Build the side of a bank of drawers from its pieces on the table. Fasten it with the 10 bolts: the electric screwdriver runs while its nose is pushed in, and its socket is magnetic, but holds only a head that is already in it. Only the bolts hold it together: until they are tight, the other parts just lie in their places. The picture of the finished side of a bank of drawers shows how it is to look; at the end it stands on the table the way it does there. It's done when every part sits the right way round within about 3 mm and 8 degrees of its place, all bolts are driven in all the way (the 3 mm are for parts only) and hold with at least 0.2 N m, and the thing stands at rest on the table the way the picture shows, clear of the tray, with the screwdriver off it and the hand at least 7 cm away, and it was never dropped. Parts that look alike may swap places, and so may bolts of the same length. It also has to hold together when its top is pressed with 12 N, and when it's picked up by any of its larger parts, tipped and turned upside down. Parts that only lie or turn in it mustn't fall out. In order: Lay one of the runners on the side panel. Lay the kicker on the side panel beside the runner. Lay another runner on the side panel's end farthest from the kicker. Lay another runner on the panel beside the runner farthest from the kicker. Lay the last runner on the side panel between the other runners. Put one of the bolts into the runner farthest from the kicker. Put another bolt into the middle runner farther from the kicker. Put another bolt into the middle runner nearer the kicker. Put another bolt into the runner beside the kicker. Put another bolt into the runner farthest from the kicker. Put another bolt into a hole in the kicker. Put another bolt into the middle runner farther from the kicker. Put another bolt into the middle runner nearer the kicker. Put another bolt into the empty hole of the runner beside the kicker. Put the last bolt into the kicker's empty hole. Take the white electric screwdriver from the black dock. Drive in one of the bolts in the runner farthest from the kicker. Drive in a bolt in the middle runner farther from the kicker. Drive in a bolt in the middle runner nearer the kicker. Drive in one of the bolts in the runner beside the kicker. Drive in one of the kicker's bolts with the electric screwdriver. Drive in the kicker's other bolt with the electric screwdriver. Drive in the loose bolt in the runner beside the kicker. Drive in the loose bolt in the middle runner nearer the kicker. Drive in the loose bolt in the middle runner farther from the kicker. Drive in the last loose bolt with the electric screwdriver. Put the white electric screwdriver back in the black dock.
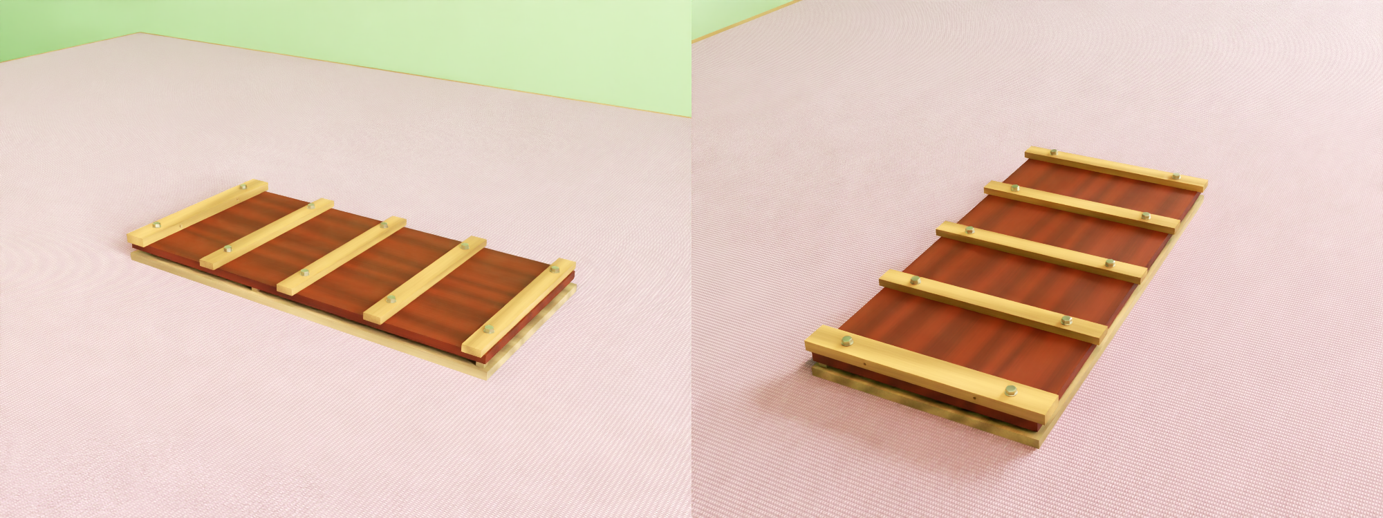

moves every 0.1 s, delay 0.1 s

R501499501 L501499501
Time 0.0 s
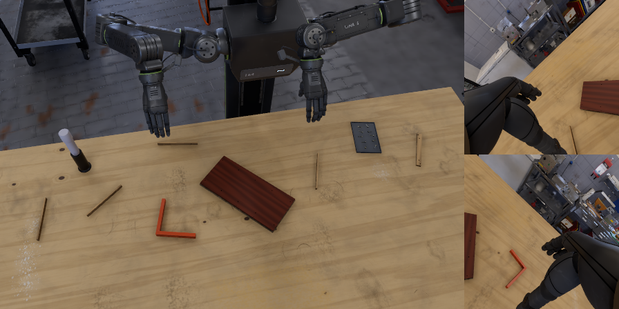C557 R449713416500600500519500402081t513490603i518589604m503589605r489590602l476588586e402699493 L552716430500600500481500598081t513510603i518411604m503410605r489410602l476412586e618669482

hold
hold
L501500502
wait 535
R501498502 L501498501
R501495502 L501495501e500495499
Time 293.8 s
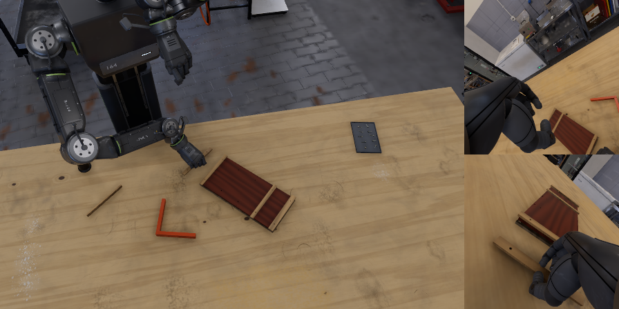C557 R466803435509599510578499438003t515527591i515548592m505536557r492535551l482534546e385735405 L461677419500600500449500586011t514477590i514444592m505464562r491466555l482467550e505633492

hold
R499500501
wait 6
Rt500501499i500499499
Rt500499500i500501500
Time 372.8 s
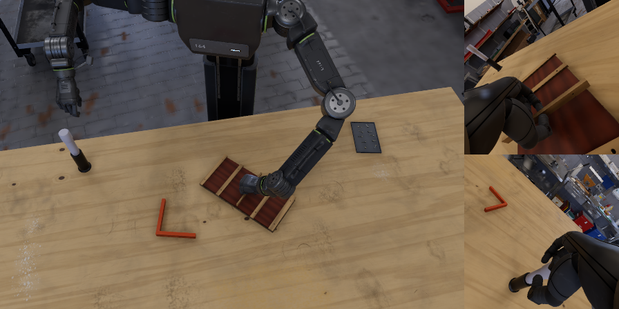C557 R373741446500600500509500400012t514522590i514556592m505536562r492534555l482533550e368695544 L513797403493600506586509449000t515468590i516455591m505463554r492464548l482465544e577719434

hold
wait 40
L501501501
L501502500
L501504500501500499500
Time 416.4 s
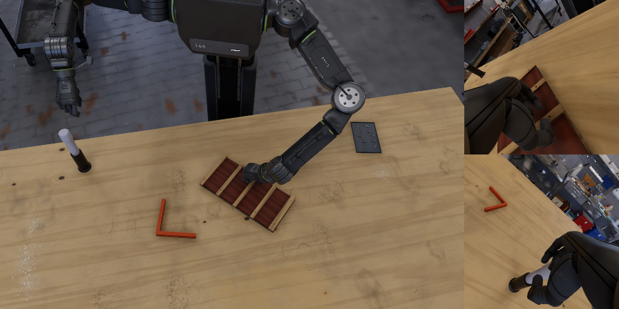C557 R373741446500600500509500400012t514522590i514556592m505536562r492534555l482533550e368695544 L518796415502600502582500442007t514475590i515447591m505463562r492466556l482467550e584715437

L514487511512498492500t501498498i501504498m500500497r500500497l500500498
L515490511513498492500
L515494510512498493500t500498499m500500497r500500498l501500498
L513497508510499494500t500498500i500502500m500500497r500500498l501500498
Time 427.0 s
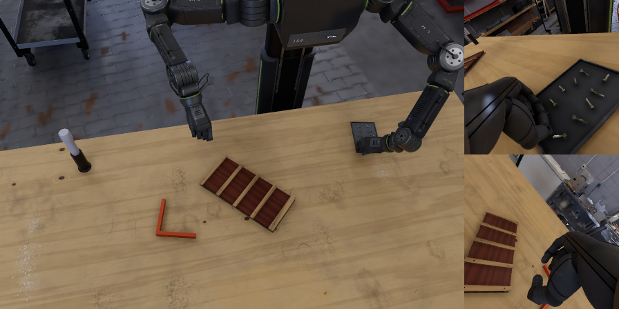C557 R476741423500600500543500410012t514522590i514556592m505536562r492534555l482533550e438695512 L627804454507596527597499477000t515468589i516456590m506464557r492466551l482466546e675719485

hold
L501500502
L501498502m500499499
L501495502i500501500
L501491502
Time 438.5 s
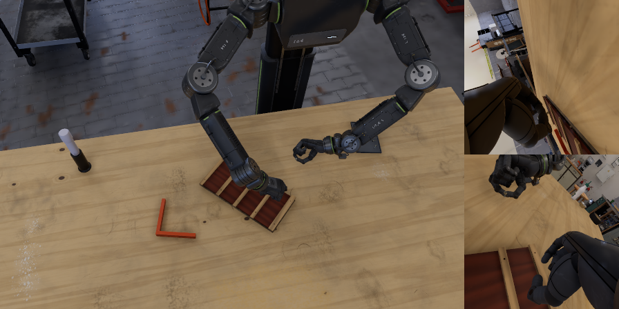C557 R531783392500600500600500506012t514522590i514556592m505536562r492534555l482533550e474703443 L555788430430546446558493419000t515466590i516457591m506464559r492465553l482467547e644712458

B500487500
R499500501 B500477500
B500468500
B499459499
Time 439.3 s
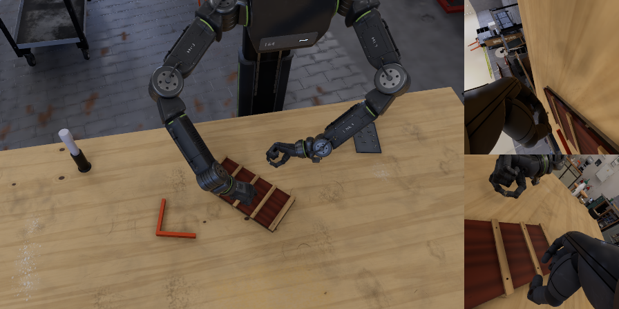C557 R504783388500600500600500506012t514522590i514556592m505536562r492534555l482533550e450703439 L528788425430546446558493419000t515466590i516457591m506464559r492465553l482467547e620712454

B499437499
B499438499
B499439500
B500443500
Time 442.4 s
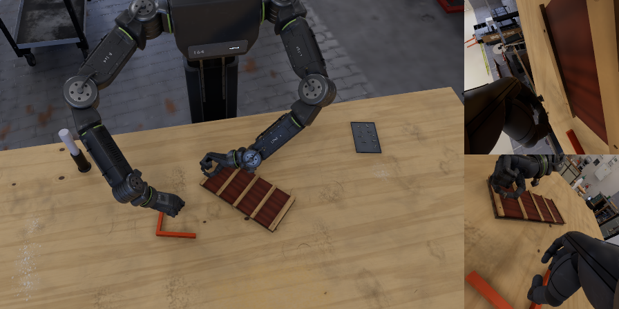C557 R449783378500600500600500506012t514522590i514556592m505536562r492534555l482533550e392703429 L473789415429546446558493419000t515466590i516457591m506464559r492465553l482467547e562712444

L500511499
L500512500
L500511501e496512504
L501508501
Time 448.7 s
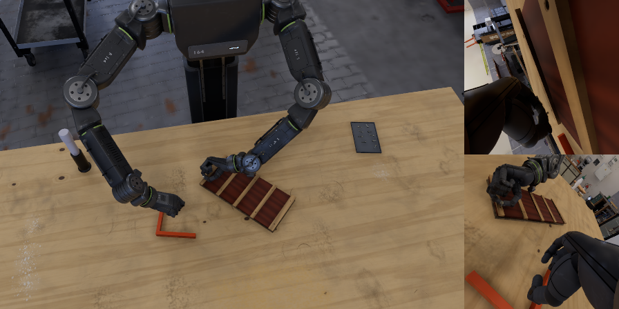C557 R449784378500600500600500506012t514522590i514556592m505536562r492534555l482533550e392703429 L473795415430546446558493419000t515466590i516457591m506464559r492465553l482467547e559718445

L498485501502498500500
L495482500505496500500
L492482500509493501500
L489483499512491501500
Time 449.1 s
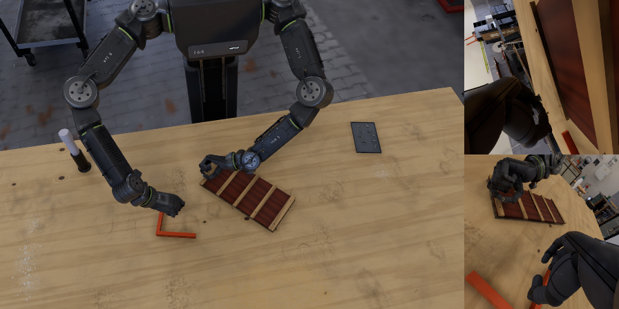C557 R449784378500600500600500506012t514522590i514556592m505536562r492534555l482533550e392703429 L472791415431547445560495420000t515466590i516457591m506464559r492465553l482467547e561715444

L488486500515488501500
L487489500516486501500
L489493500517486501500
L491496500517486501500
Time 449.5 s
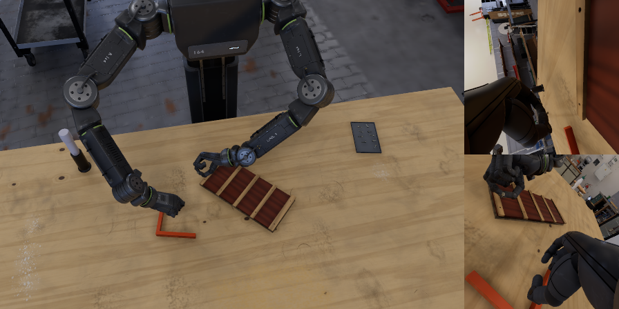C557 R449784378501600500600500506012t514522590i514556592m505536562r492534555l482533550e392703429 L467786414438556445570508429000t515466590i516457591m506464559r492465553l482467547e561713443

L492498500517485501500
L492499501517485501500
L493500500517485500500
L494500500517485500500
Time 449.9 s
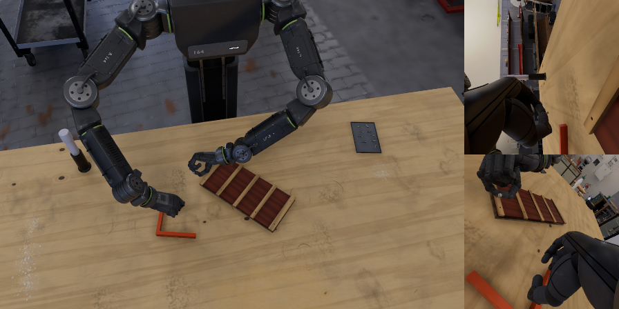C557 R449784378500600500600500506012t514522590i514556592m505536562r492534555l482533550e392703429 L464786414447567448581522446000t515466590i516457591m506464559r492465553l482467547e560715444

L494501500517485500500
L494501500516485500500
L494501500516485500500
L494502500516485500500
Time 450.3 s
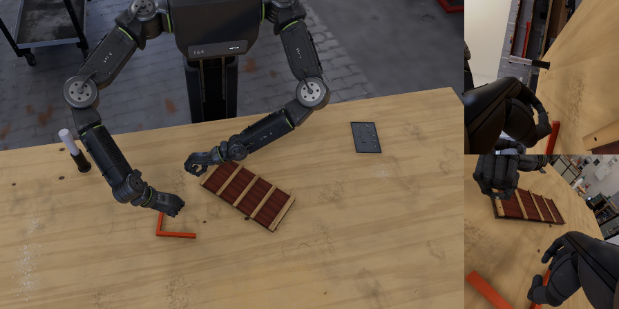C557 R449784378500600500600500506012t514522590i514556592m505536562r492534555l482533550e392703429 L462786413457578454590531468000t515466590i516457591m506464559r492465553l482467547e560718445

L495502500516484500500
L495502500516484500500
L495503501516484499500
L495504501516484499500
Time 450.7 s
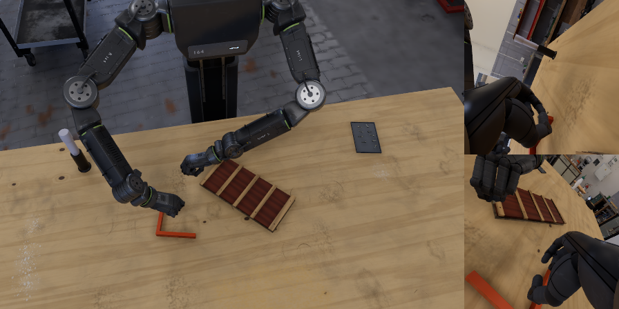C557 R449784378501600500600500506012t514522590i514556592m505536562r492534555l482533550e392703429 L460788413465586464593535493000t515466590i516457591m506464559r492465553l482467547e559724448

L495504500516484499500i500501500
L496505500516484499500
L496505499515484499500
L496506500515483499500t499499500
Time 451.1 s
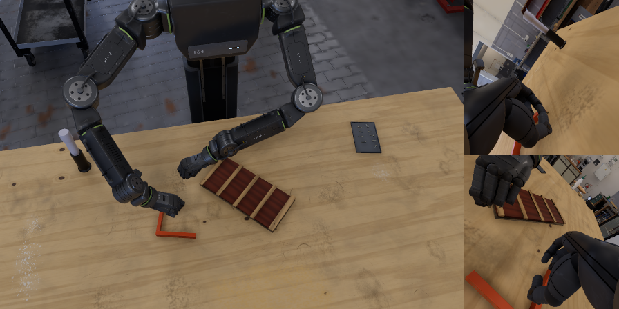C557 R449783378501600500600500506012t514522590i514556592m505536562r492534555l482533550e392703429 L458790413472593477593532519000t515466590i516458591m506464559r492465553l482467547e557732453

L495505500515483500500
L496506500515483500500
L496506500514483499500i500501499
L497506500514483499500
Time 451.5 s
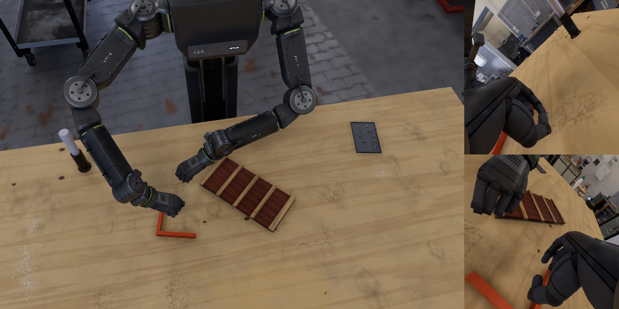C557 R449783378500600500600500506012t514522590i514556592m505536562r492534555l482533550e392703429 L457792413477597490587525543000t515466590i516458591m506464559r492465553l482467547e553739457

L497506500514483499500
L497507500514483499500
L497507500514482499500
L498507500513483499500
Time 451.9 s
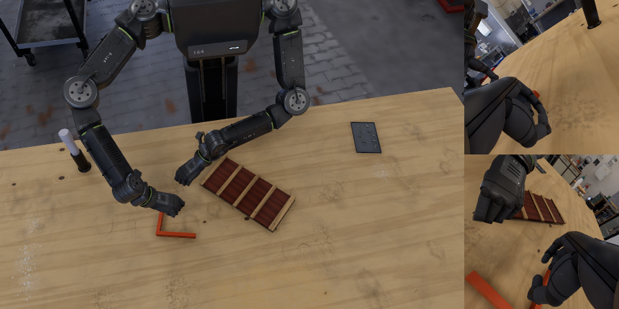C557 R449783378500600500600500506012t514522590i514556592m505536562r492534555l482533550e392703429 L455795413479598503575514564000t514466590i516458591m506464559r492465553l482467547e548743460

L498508500511484500500
L498510500509487500500
L499511500506491500500
L499512501504495500500
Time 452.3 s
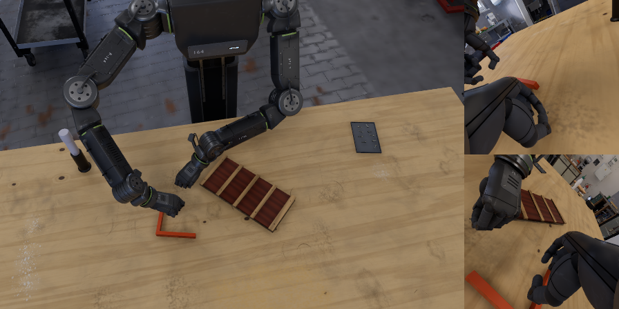C557 R449784378500600500600500506012t514522590i514556592m505536562r492534555l482533550e392703429 L454798412477596514561503579000t514466590i516458591m506464559r492465553l482467547e543746463

L500512502
L500511502
L501509501
L501506501
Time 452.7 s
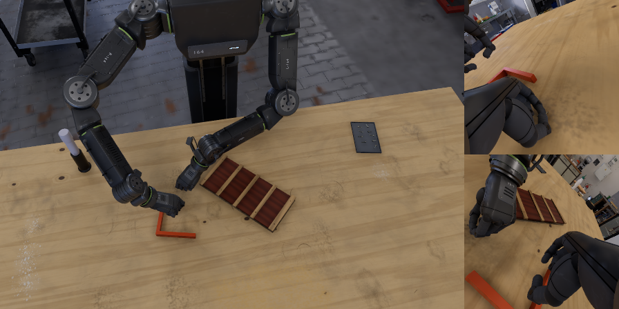C557 R449784378500600500600500506012t514522590i514556592m505536562r492534555l482533550e392703429 L454803413477596516557500582000t514466590i516458591m506464559r492465553l482467547e541747464

L501503501
L501501501500499499500
hold
hold
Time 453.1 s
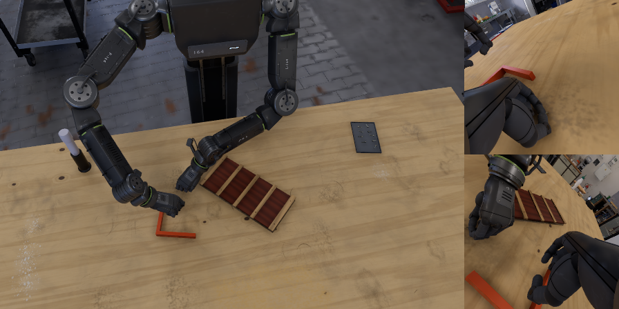C557 R449783378500600500600500506012t514522590i514556592m505536562r492534555l482533550e392703429 L454804413477596516557500582000t514466590i516458591m506464559r492465553l482467547e540748464

hold
hold
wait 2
Li500501500m500500501l500500501
Lt500503500i499496501m500500502r500501501
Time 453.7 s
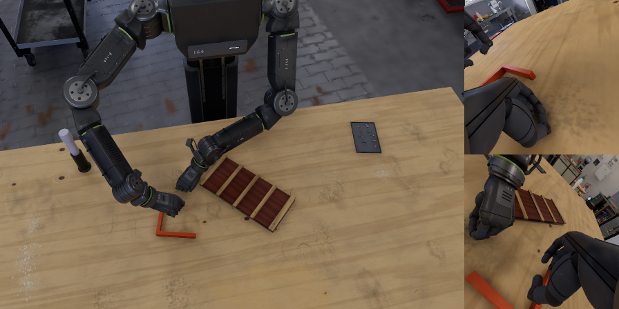C557 R449784378500600500600500506012t514522590i514556592m505536562r492534555l482533550e392703429 L454804412477596516557499582000t514466590i516458591m506464559r492465553l482467547e540748464

Lt500506500i499492501r500501502l500500502
Lt500506500i499492500m499500502r500501503l500500502
Lt500505500i499494500m499500502
hold
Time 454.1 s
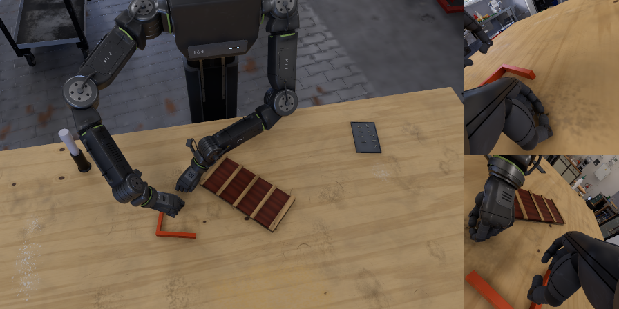C557 R449784378500600500600500506012t514522590i514556592m505536562r492534555l482533550e392703429 L454804412478596516557499582001t515471590i515451591m506464561r492466555l482467549e540748464

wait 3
Lt500499500
L500498501
L501495501
L501490500
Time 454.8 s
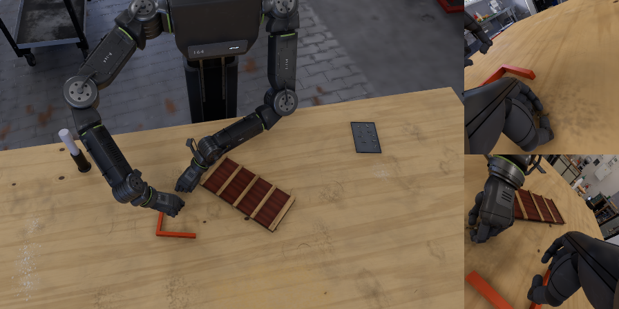C557 R449783378500600500600500506012t514522590i514556592m505536562r492534555l482533550e392703429 L454804412478596516557499582004t515473590i515448591m505464562r492467556l482467550e540748464

L503486499
L505483498
L507482497
L507483497
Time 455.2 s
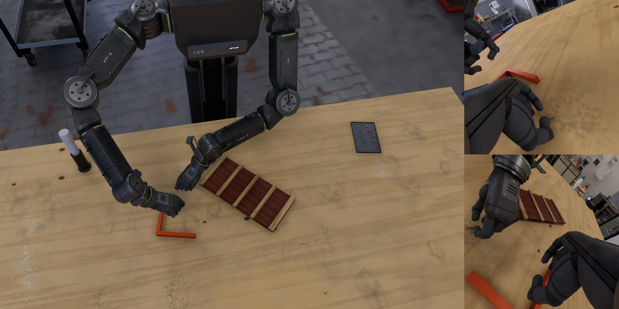C557 R449784378501600500600500506012t514522590i514556592m505536562r492534555l482533550e392703429 L455799412477596516557500582004t515472590i515448591m505464562r492467556l482467550e541747464

L505486498
L503491499
L502495500
hold
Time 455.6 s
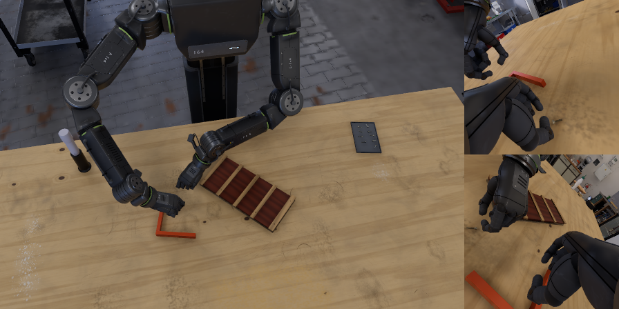C557 R449784378501600500600500506012t514522590i514556592m505536562r492534555l482533550e392703429 L457795411478596516557500582004t515472590i515448591m505464562r492467556l482467550e544746462

hold
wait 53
L500502502500502501500
L499506503499505501500
L498511504499508501500
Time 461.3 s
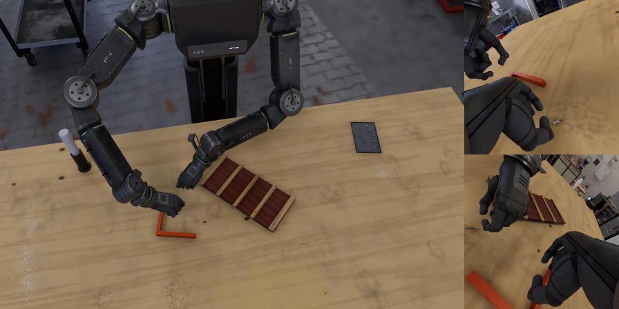C557 R449783378500600500600500506012t514522590i514556592m505536562r492534555l482533550e392703429 L456795411477596516557500582004t515472590i515448591m505464562r492467556l482467550e544746462

L497514505500510500500
L497516506500511500500
L496516506500509500500
L497514505500507501500
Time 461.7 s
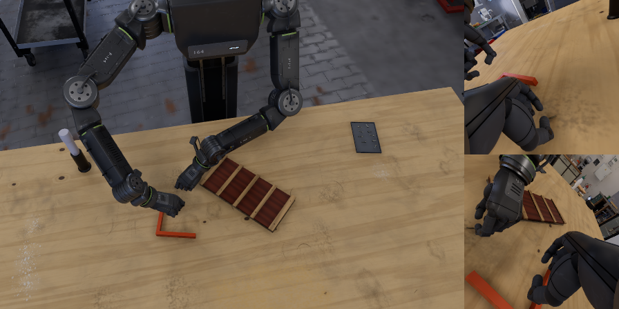C557 R449783378500600500600500506012t514522590i514556592m505536562r492534555l482533550e392703429 L455800412479596518566500575004t515472590i515448591m505464562r492467556l482467550e543745461

L498511504
L500507502
L500504501
L500502501
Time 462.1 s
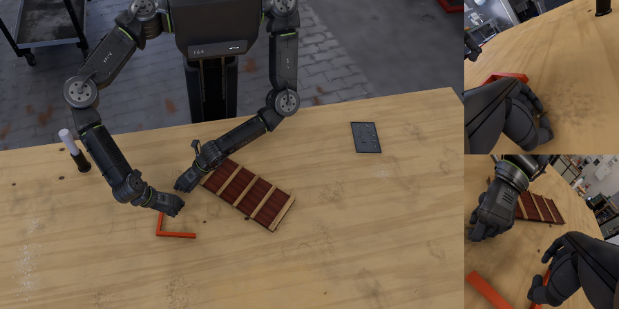C557 R449783378500600500600500506012t514522590i514556592m505536562r492534555l482533550e392703429 L454805413479596520571501571004t515472590i515448591m505464562r492467556l482467550e541745461

hold
Li500501500r500500499
Lt500498500i500502499m500500498r500500498l501500499
Lm500500497r500500497l501500498
hold
Li500501500m500500497r500500498l500500498
Li500501500r500500498l500500498
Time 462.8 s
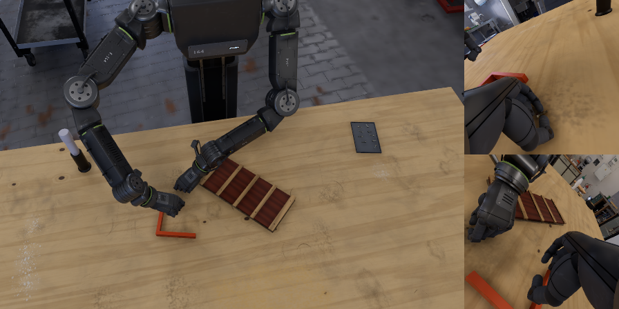C557 R449783379500600500600500506012t514522590i514556592m505536562r492534555l482533550e392703429 L454805413479596520571501571002t515472589i515450590m505464559r492467553l483467548e540745461

Lm500500498
Lt500498500i500501500r499499499l500499499
Lr499499499l500499499
Li500501500
Lr500499499
L501501502i500501500
hold
Lt500499500
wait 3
Lt500499500i500501500
Lt500497500i501503500m500499498r500499499l500500499
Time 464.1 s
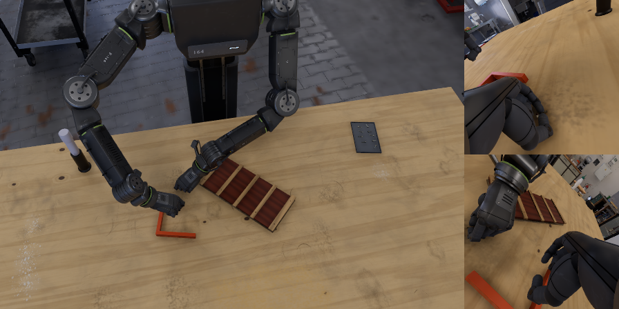C557 R449783378500600500600500506012t514522590i514556592m505536562r492534555l482533550e392703429 L454805413479596520571501571000t515469588i516452590m505464557r492465550l482466545e540745461

Lr500499498
Lm500500498l500499498
Lt500497500i500502500m500499498r500499498
Lt500498500m500500499r500500499
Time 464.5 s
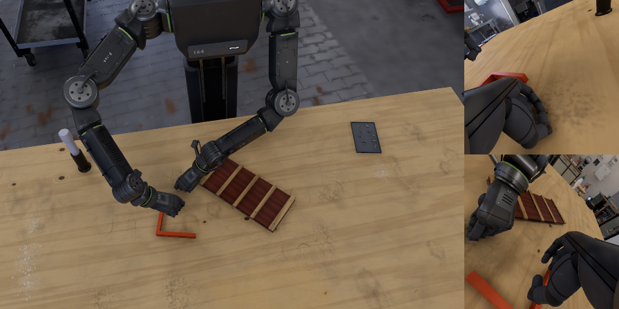C557 R449783378500600500600500506012t514522590i514556592m505536562r492534555l482533550e392703429 L454805413479596520571501571000t515467588i517455590m505463555r492464548l482465544e540745461

hold
Lm500500501r500501501l500501501
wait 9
L500499501
L500498502
